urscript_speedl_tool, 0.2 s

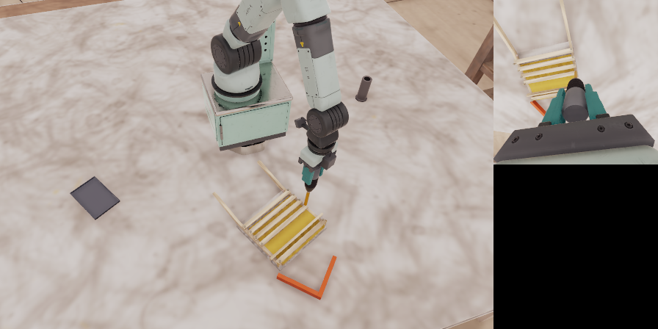R 185 816 612, -1 100 1, 75 0 66, 36. Camera 1010, 0 78 62, 100 0 0

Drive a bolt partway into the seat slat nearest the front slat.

speedl(in_tool([0.001, 0.000, -0.030, 0.00, 0.00, 0.00]), a=5)
rq_move(254)
